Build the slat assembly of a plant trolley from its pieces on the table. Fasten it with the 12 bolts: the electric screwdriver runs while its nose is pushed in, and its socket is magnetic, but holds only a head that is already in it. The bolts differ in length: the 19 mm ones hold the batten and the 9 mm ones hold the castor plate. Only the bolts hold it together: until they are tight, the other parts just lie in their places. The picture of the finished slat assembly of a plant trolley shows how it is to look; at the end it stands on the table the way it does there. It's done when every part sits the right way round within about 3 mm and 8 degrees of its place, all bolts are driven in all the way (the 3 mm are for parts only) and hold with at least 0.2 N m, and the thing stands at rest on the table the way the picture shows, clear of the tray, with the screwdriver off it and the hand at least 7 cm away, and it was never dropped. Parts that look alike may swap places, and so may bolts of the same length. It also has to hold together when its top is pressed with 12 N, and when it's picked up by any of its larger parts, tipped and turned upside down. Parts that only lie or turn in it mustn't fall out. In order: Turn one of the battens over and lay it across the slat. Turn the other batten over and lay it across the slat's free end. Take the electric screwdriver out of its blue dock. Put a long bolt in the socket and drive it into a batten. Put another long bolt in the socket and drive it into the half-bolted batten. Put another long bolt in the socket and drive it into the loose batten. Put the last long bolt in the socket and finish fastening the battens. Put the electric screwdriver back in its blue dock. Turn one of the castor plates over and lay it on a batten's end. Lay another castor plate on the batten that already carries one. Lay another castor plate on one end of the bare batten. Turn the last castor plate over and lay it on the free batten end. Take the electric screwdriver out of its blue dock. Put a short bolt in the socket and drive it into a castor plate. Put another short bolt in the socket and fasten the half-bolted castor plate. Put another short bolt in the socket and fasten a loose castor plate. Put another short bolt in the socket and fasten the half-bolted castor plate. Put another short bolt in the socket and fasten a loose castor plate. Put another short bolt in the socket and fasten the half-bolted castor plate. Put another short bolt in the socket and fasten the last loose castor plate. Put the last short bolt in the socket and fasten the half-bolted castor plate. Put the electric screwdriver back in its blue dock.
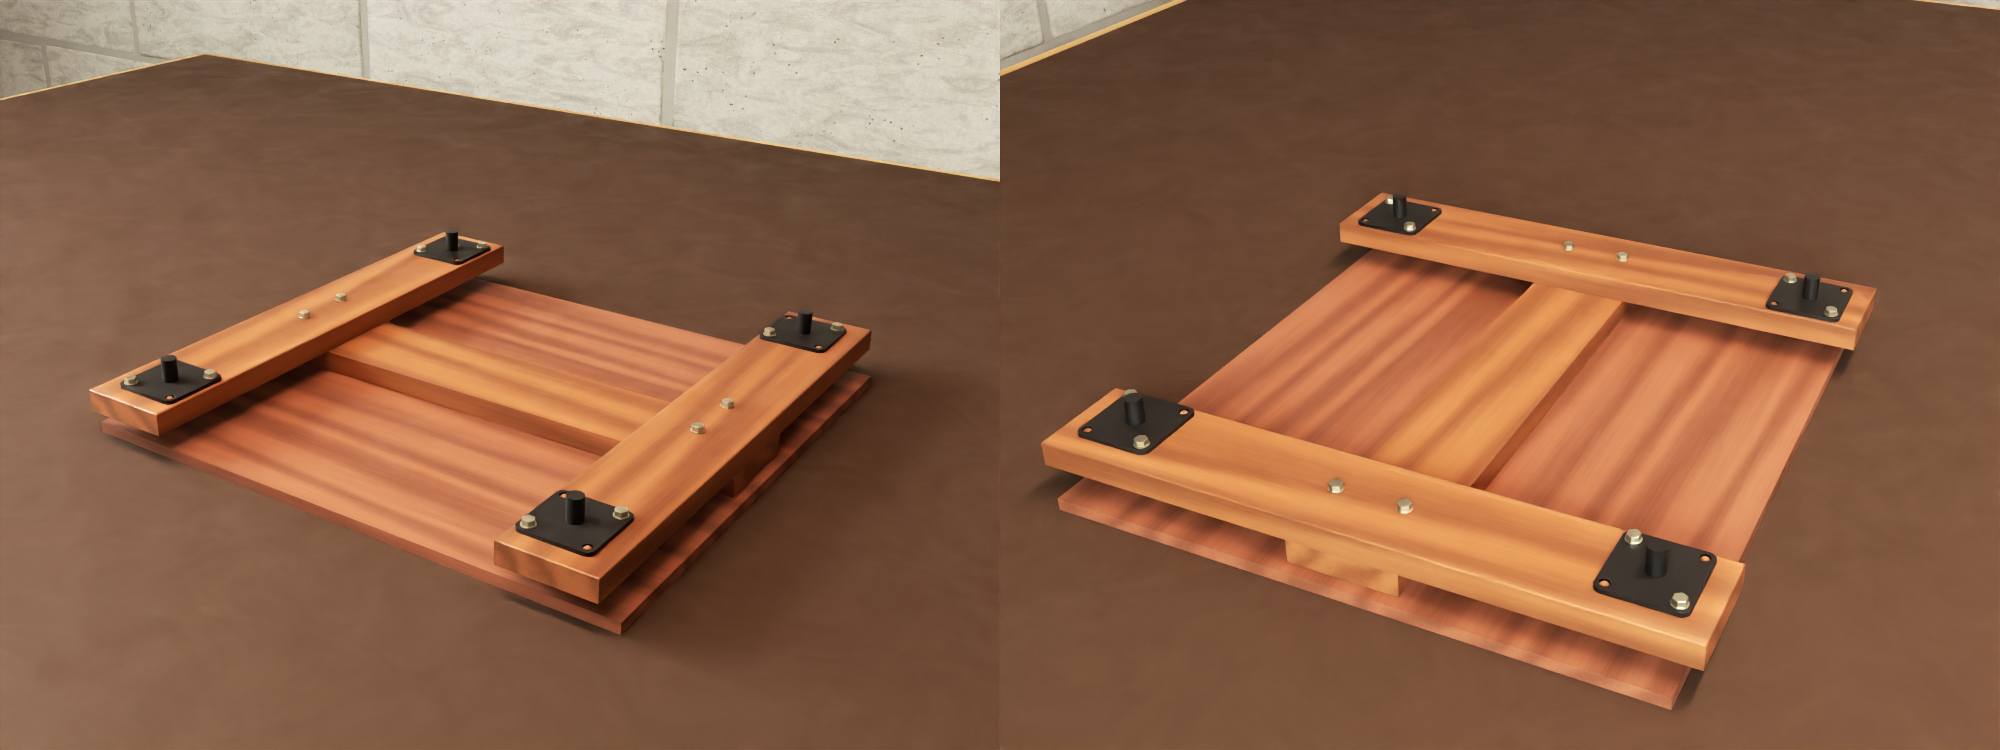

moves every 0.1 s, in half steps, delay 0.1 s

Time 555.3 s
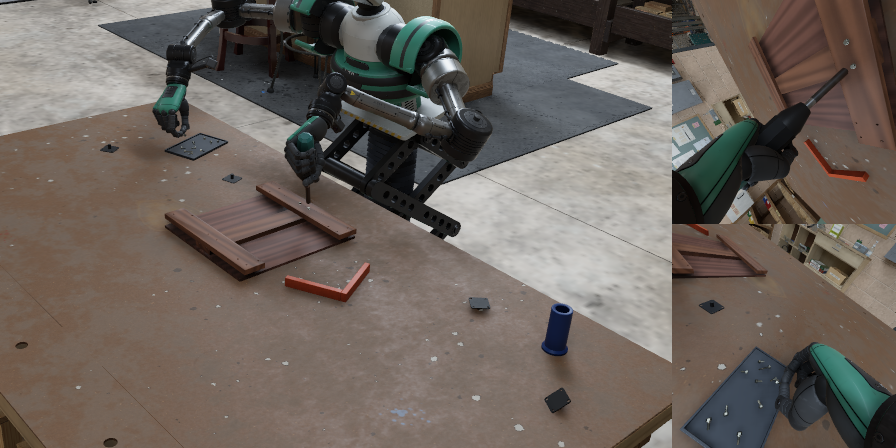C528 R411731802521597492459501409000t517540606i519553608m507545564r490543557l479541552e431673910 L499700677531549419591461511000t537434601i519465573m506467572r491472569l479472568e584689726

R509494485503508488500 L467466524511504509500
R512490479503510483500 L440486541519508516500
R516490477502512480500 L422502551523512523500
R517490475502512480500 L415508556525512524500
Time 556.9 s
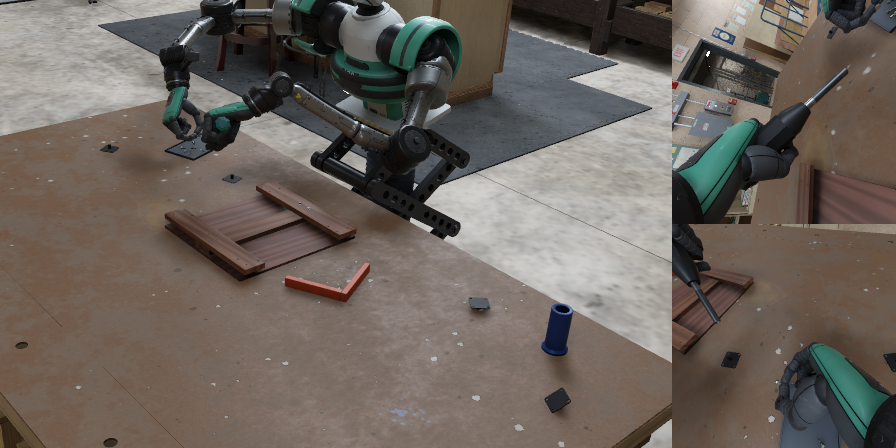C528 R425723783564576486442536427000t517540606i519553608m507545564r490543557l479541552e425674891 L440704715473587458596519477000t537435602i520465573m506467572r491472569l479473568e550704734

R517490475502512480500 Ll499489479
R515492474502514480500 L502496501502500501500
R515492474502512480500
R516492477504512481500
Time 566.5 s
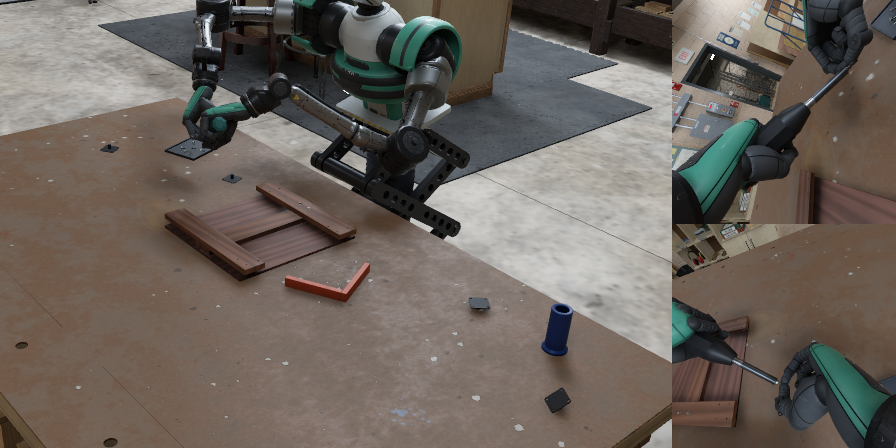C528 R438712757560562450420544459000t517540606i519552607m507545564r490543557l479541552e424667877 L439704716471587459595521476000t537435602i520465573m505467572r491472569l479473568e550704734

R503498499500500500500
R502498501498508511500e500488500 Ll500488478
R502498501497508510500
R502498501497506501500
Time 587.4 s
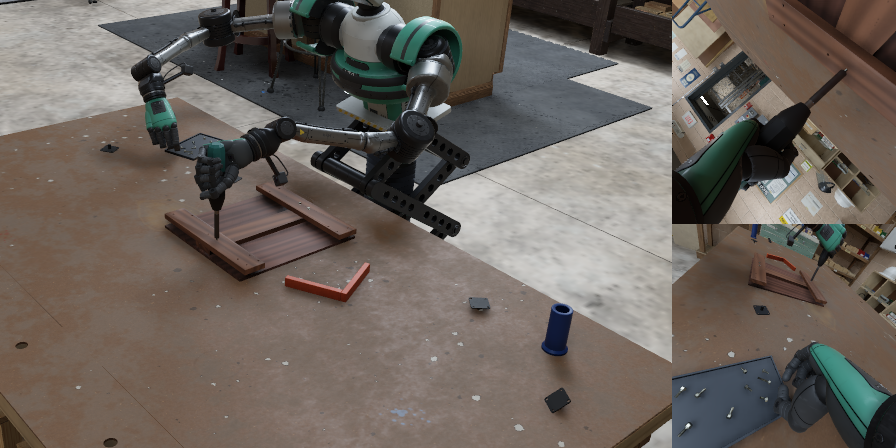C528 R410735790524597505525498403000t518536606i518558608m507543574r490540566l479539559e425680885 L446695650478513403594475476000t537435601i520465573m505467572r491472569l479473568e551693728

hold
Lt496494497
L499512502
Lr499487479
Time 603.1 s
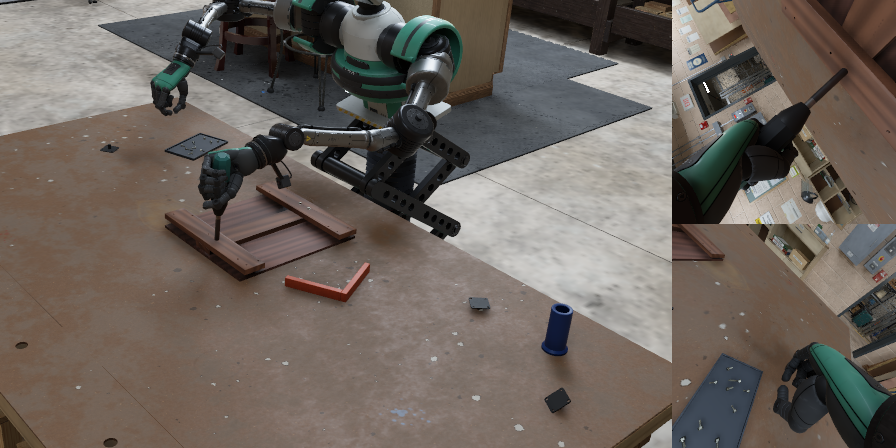C528 R405717805500600498436498423000t518536607i519558608m507543574r490540566l479539560e431669910 L449699643477530408595488472000t537435602i520465573m506467572r491472569l479473568e550689727

L507510485516500505500m499491482
L505506487514500504500i502492480
L506504490512502503500
L506500490511502504500
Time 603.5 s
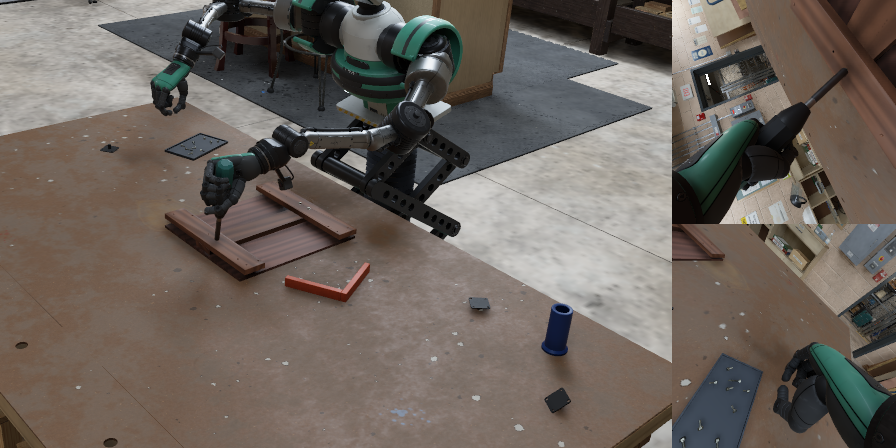C528 R405717805500600498436498423000t518536607i519558608m507543574r490540566l479539560e431669910 L450701640476539411596494472000t537435602i520465573m505467572r491472569l479473568e548687727

L506494490513500505500
L506484490511500504500
L504480493510500503500
hold
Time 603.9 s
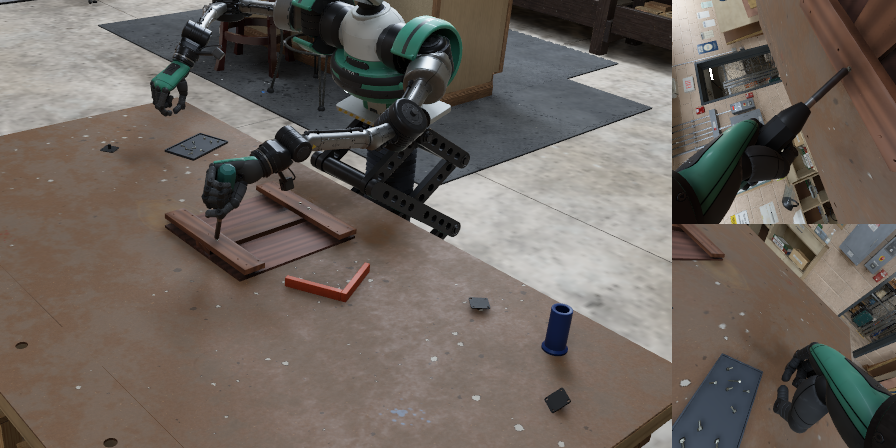C528 R405717805500600498436498423000t518536607i519558608m507543574r490540566l479539560e431669910 L451701638474545415596500471000t537435602i520465573m505467572r491472569l479473568e546685727

Lm500491483
Ll500488478
hold
hold
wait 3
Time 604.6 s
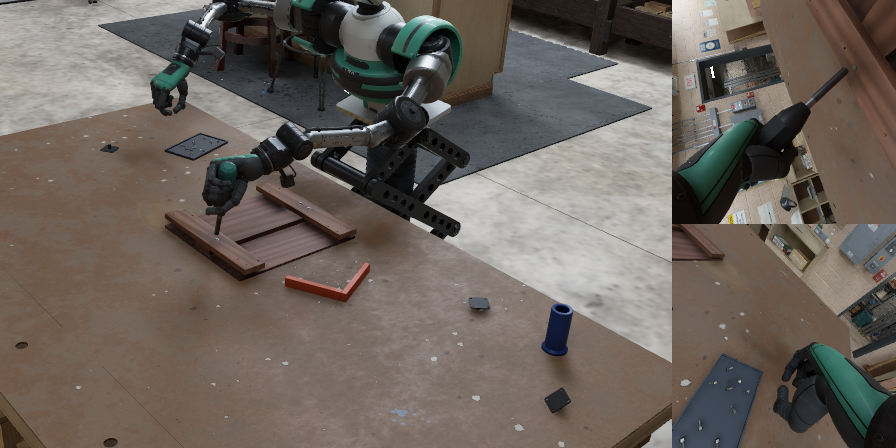C528 R405717805500600498436498423000t518536607i519558608m507543574r490540566l479539560e431669910 L451700637474547415596501471000t537435602i520465573m505467572r491472569l480472568e545684728

Lt497494496
Ll499489479
hold
hold
Ll499489479
hold
hold
hold
Li501492481
hold
Lt497495497
hold
Lm500491482
hold
hold
hold
hold
Li502492480l498489479
hold
hold
Ll499489479
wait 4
R508502502499494497500t500501500
R520510505499484495500
R535518512498470492500t500501499i500499499
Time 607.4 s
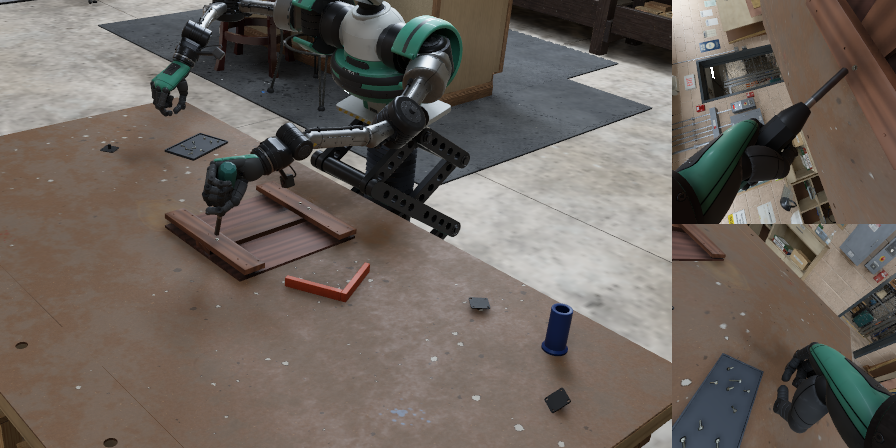C528 R405717805500600498436498423000t518536607i519558608m507543574r490540566l479539560e431669910 L451700637474547415596501471000t537435601i520465573m505467572r491472569l479473568e545684728

R548526517498458492500t500503498i500496498m500500498r500500498l500500498 Lt498494497
R559528519497450489500t500503498m500500497r500500497 Ll499489479
R563528519497446486500t500503499m500500497r500500497l501500497
R566526519497446486500m500500497r500500497
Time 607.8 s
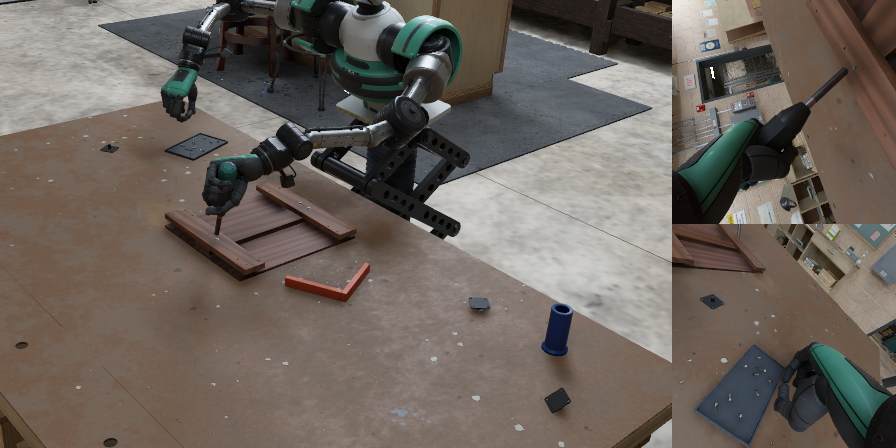C528 R415723808507600498461501408000t518539605i519555607m507543572r490540564l478539558e434670915 L451700637474547415596501471000t537435601i520465573m505467572r491472569l479473568e545684728

R569528518497446486500i500499500m500500497r500500497l501501498
R566528519497448486500t500501500m500500497r500500497l500500498 Ll500488478
R557524518497452486500t500502500i500498500m500500497l500500498
R543524514497462489500r500501498l500500498
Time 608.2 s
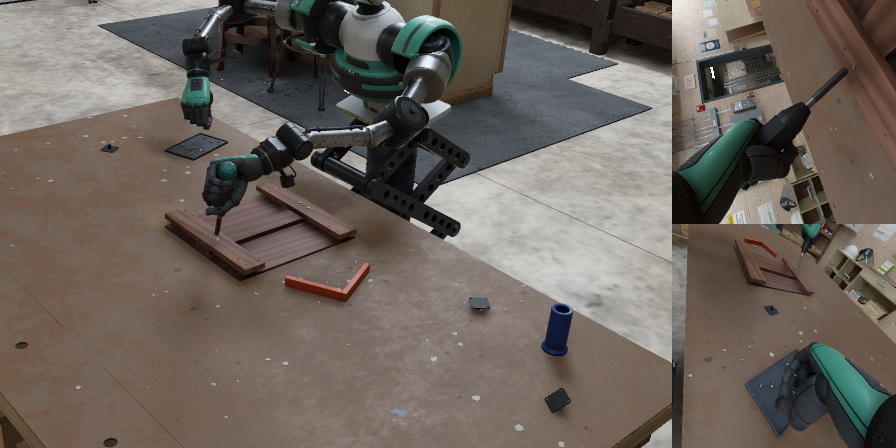C528 R429729811517599501499501400000t518540605i519554606m507543568r490540561l479540556e435671917 L451700637474547415596501471000t537435602i520465573m506467572r491472569l479473568e545684728

R527528509499478495500i500498499m500501498r500501498l500501498
R514530504499490497500t500502499i500498499 Lt497494497
R504530500m500501499r500501499l500501499
R498524499r500501499l500501499 Ll499489479
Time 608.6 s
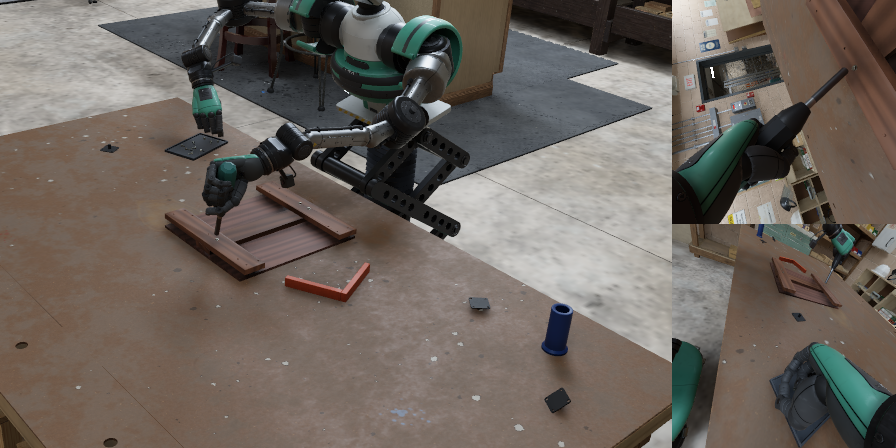C528 R436734813521598503518499402000t518541605i519553607m507544565r490541559l479540553e435673916 L451700637474547415596501471000t537435602i520465573m506467572r491472569l480472568e545684728

R494514499e495498492
R491504499r499501499
R488498497
R487498499 Lr498487479l499489479
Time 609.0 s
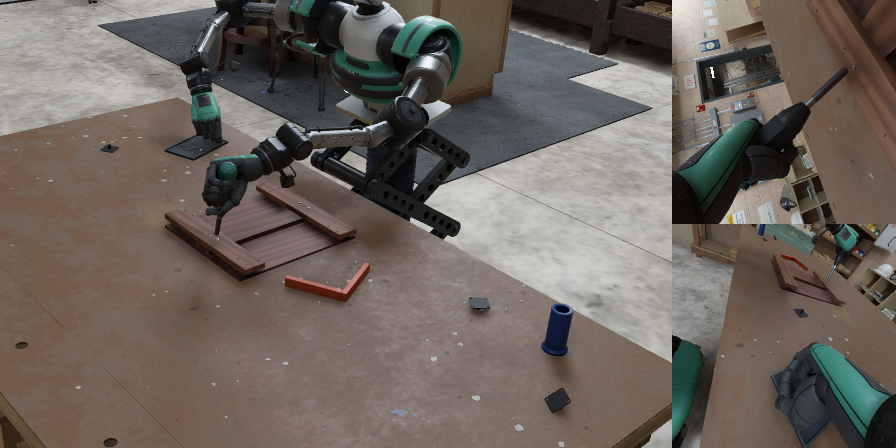C528 R434738813521598503518499402000t518541605i519553607m507545565r490542558l478541552e434673915 L451700637474547415596501471000t537435602i520465573m506467572r491472569l479472568e545685727

R486498501
R486498501
R487498499
R487500499
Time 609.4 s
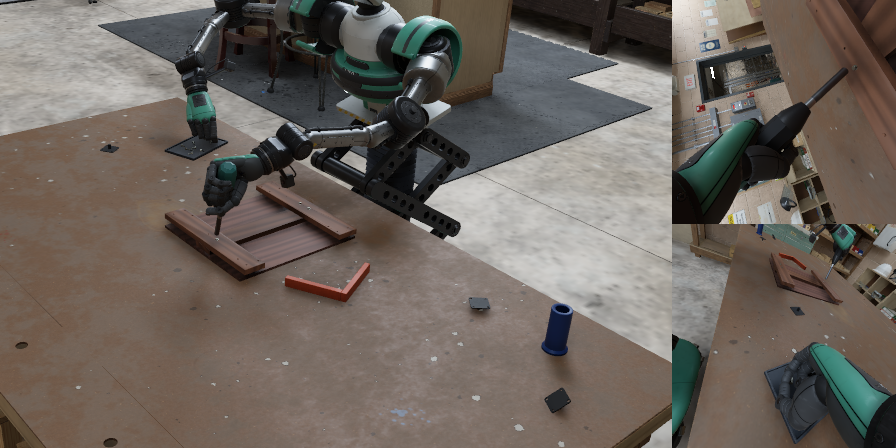C528 R431738812521598503518499402000t518541605i519553607m507545565r490542557l478542552e434674914 L451700637474547415596501471000t537435602i520465573m506467572r491472569l479472568e545684727

R487500499 Lm500491483
R487500499
R488498500
R490494501
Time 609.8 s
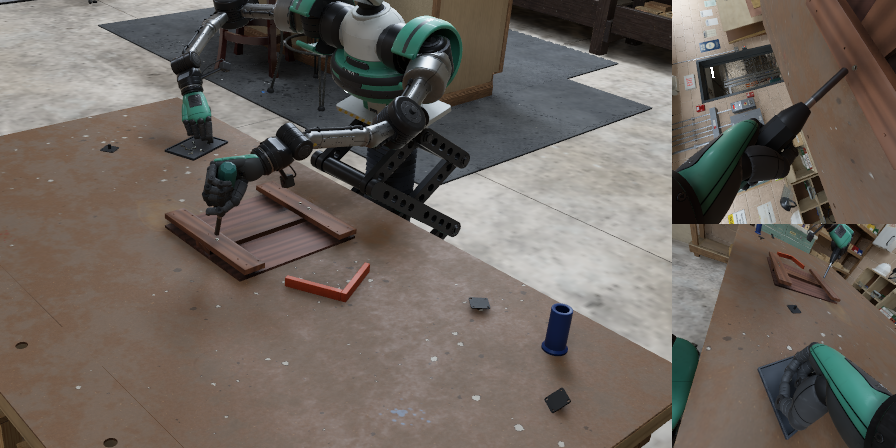C528 R428738812521598503518499402000t518541605i519553607m507545565r490542557l478542552e433674913 L451700637474547415596501471000t537435602i520465573m506467572r491472569l479472568e545684727

R497482501
R502472501
R505470503
R505478503 Lt496493496
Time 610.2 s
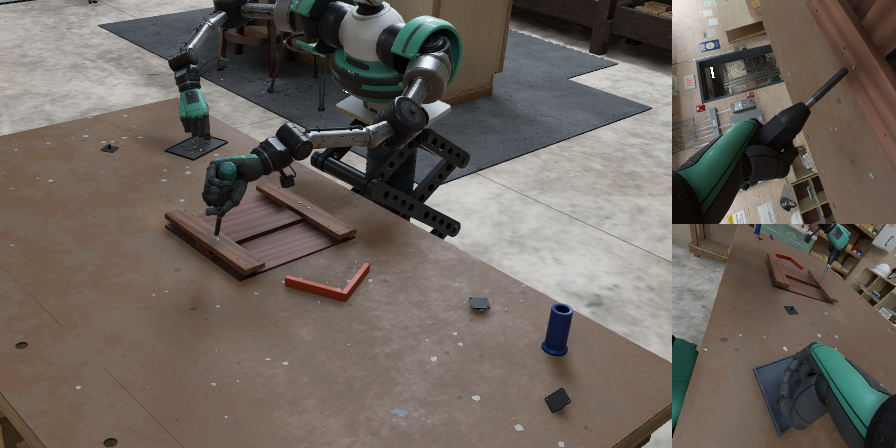C528 R427735812521598503518499402000t518541605i519553607m507545565r490542557l478542552e433673913 L451700637474547415596501471000t537435602i520465573m506467572r491472569l479472568e545685727

R501488503
Ll498489479
hold
hold
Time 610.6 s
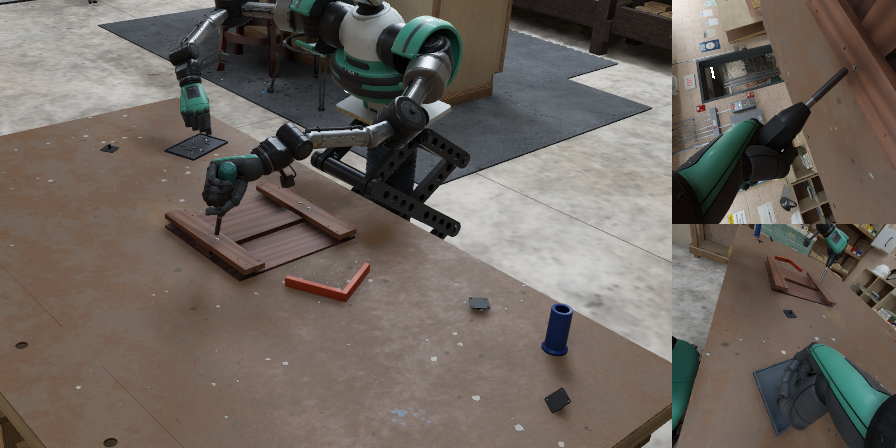C528 R428732812521598503518499402000t518541605i519553607m507545565r490542557l478542552e433673914 L451700637474547415596501471000t537435602i520465573m506467572r491472569l479473568e545685727

Ll499489479
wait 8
Lt497493495l500489478
hold
Lr499486479
hold
hold
hold
R500488500 Lt497494497
R498468499500502500500
R489456496501512503500 Ll499489479
R474462493503532507500
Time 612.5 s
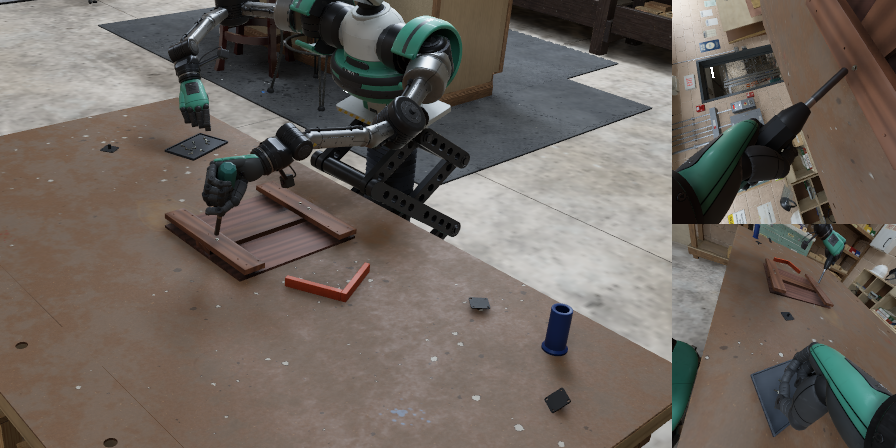C528 R427728812521598503516499401000t518541605i519553607m507545565r490542557l478542552e433672914 L451700637474547415596501471000t537435602i520465573m506467572r492472569l479472568e545685727

R461470491503546511500r500500501l501499501
R456474488503554514500t500500501i500500501m500500502r500500502l501498502
R454476487503554514500t500497501i500503501m500497505r500498506l500499503
R453480486503554514500t500497501i499504501m499499504r500499504l500499506 Lt498494497
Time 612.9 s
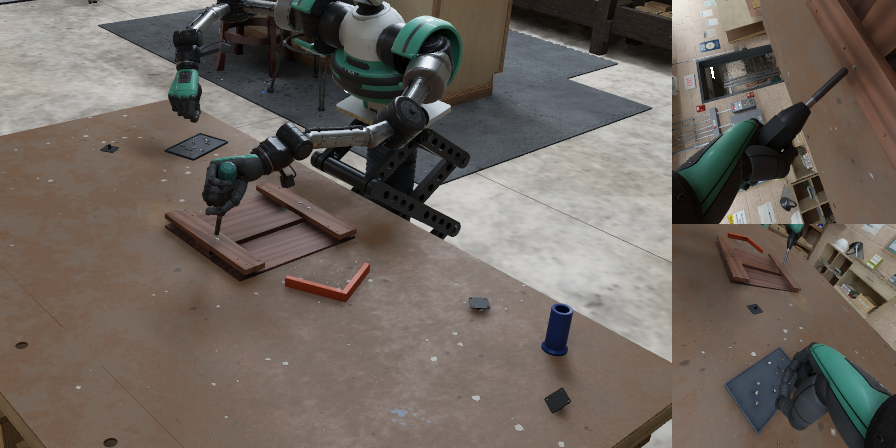C528 R418722809514599499483502401000t518540606i519553607m507544566r490542559l479540554e434670916 L451700637474547415596501471000t537435602i520465573m506467572r492472569l479472568e545684727

R452482487503554514500t500497500m499498505e491488488
R456480488503554514500t500498500m500500503r500500502
R462480489502546513500i500501500
R471486490501534510500m500501502r500500502 Lm499491482
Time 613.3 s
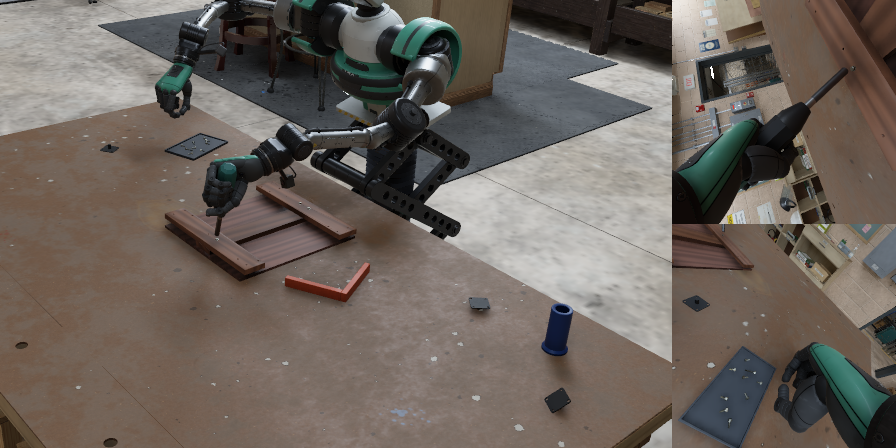C528 R408718806504600498447500415000t518537606i518557608m506542572r490541563l478539559e433668913 L451701637474547415596501471000t537435602i520465573m506467572r492472569l479472568e546685727

R483492494501522505500r500500502 Lt497494496
R492496498502510504500
Rm500501501 Lr498487479
hold
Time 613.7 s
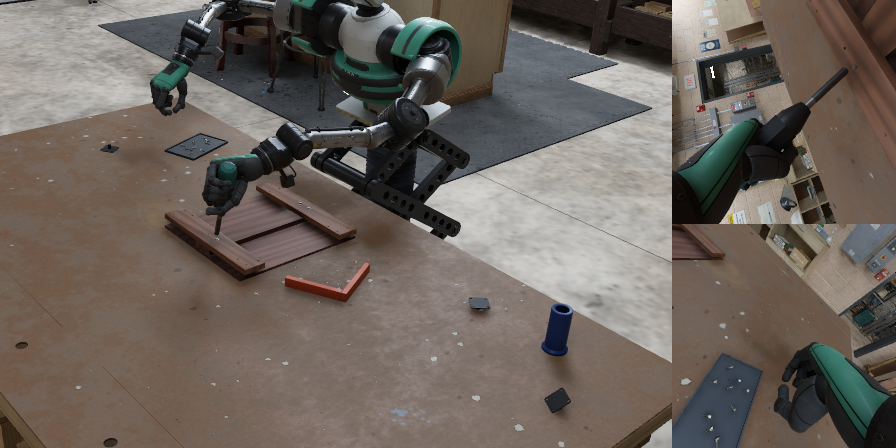C528 R405717805500600499436499423000t517537606i519558608m506543573r490541565l478539559e431668910 L451700637474547415596501471000t537435602i520465573m505467572r492472569l479472568e546685727

Ll499489479
hold
hold
hold
Lm500491482
hold
hold
hold
hold
hold
hold
Lt496494497
hold
hold
hold
hold
hold
hold
hold
hold
hold
Lm500491483
hold
Lt497495497
hold
hold
hold
hold
hold
hold
Lt498494497
hold
hold
hold
hold
hold
hold
Lt497494496
Li502492481r499486479
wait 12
Lm500491482
Lt497494497
hold
hold
hold
hold
Lr498487479
hold
hold
hold
hold
hold
hold
hold
hold
hold
hold
Lt496494497
hold
Li501492480
hold
hold
hold
hold
Li502492480
hold
hold
R503502499498498499500 L503490502t497494496
R506508494499488495500 L507470497
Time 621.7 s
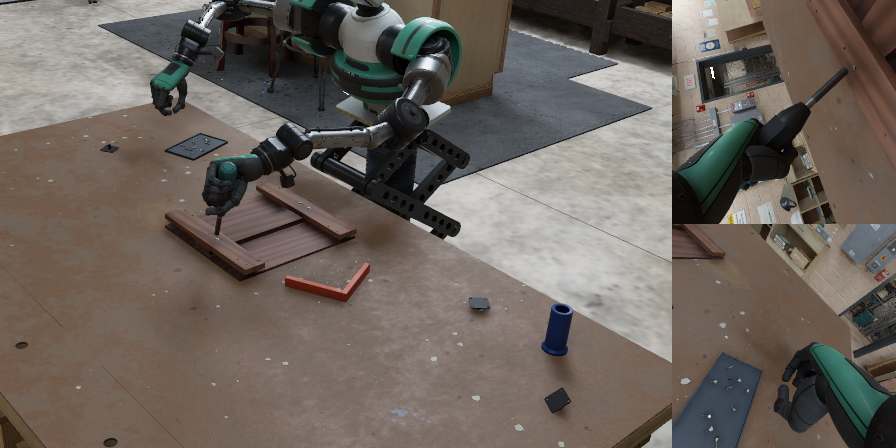C528 R405717805500600499437499423000t517537606i519558608m506544574r490541566l478539559e431668910 L451700637474547415596501471000t536435602i519465573m506467572r491472569l479473568e546685727

R507516488497476489500 L511454502499500497500
R511524481498464485500 L514454534495498497500
R511528478497460482500 L517466569491496495500
R512528477498456480500 L519474593490494494500
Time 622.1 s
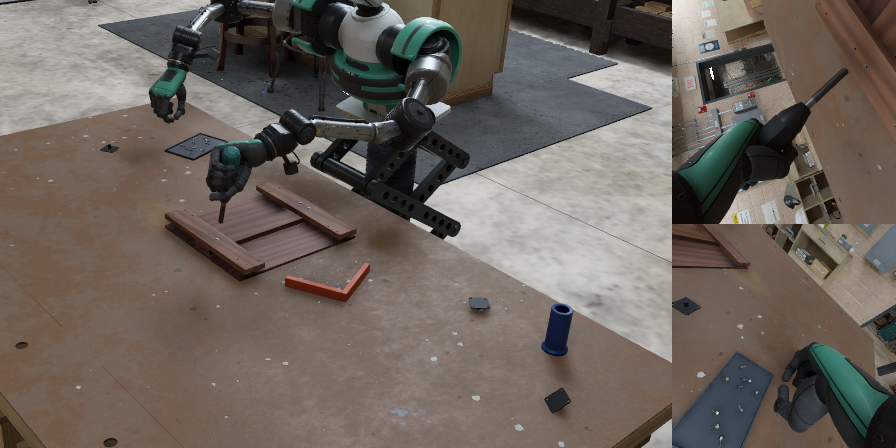C528 R407722802509600499453503412000t517537606i519558608m506544574r490541566l478539559e430669908 L453693641475544414596499472000t536435602i519465573m506467572r491472569l479473568e550685726

R512532479496454479500 L517472604488494493500t498494497
R511534481496460484500 L519472609486494492500e555510498
R509536485496472488500 L522472607486492492500
R508534491497484493500 L523470605488492493500m500491483
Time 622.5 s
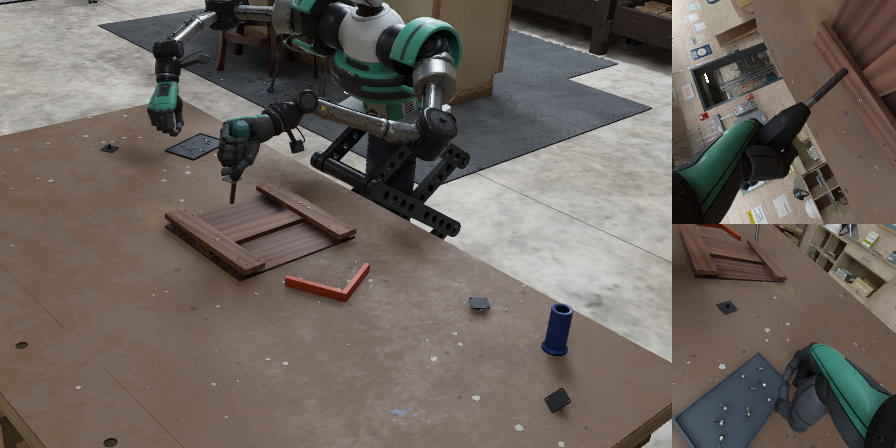C528 R409728797522597502482506402000t517537606i519558608m506544574r490541566l478539559e428672901 L457687663481536409597491476000t537435602i519465573m506467572r491472569l479473568e564689724

R504536498 L522472604488492493500
R500524500 L523472602488492493500
L524472601488492493500
L524472601489492491500t497494496
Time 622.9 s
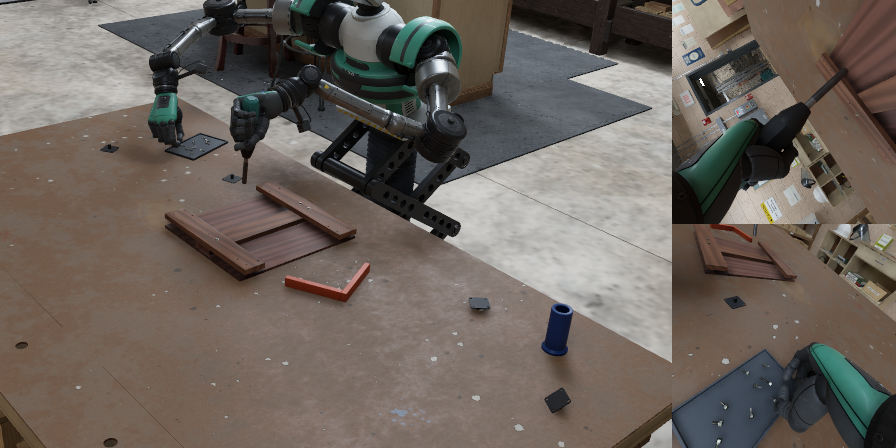C528 R410735796524597502486505401000t517537606i519558608m506544574r490541566l478539559e427675898 L462681684486527405597485482000t537435602i519465573m506467572r491472569l479473568e569691725

L519472600489492491500
L516470601488492493500
L517470599488492493500
L515476584490494494500
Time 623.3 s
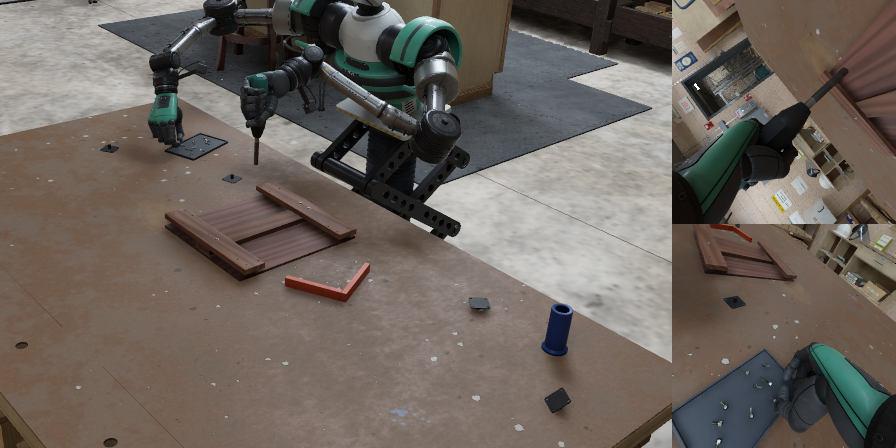C528 R410735796524597502486505401000t517537606i519558608m506544574r490541566l478539559e427675898 L466676705492518402597478488000t537435601i519465573m506467572r491472569l479473568e566691725

L512482558493496496500
L505488531498496496500r499486480
hold
hold
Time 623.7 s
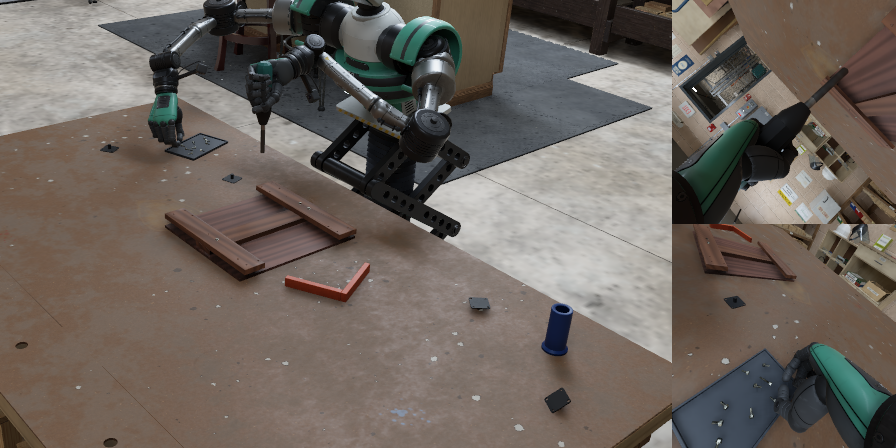C528 R410735796524597502486505401000t517537606i519558608m506544574r490541566l478539559e427675898 L468673715495513401596475491000t537434601i519465573m506467572r491472569l479473568e560691725

L502498501
hold
hold
hold
hold
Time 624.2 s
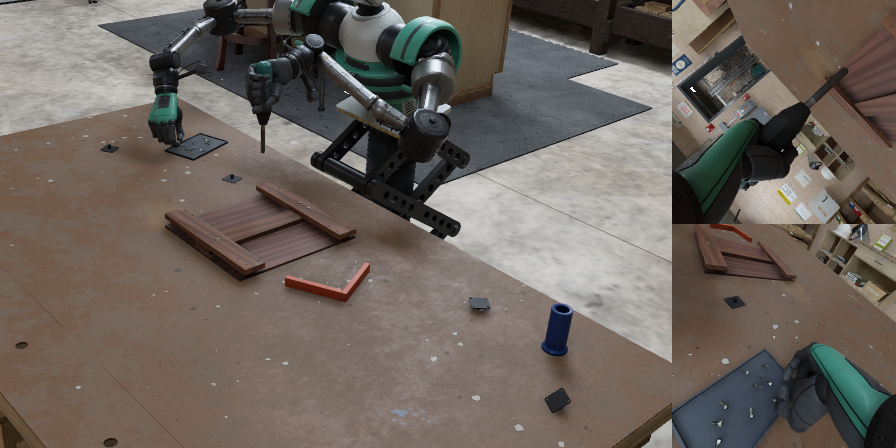C528 R410735796524597502486505401000t517537606i519558608m506544574r490541566l478539559e427675898 L468673715495513401596475492000t537434601i519465573m506467572r492472569l479473568e560691726

hold
Li502492481
Lt497495497
hold
hold
hold
Lm499491483
hold
hold
hold
Lr498487479
hold
hold
hold
hold
Lm500491483
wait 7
R504500500
R513504498 Li502493480
R522506499
R526508499
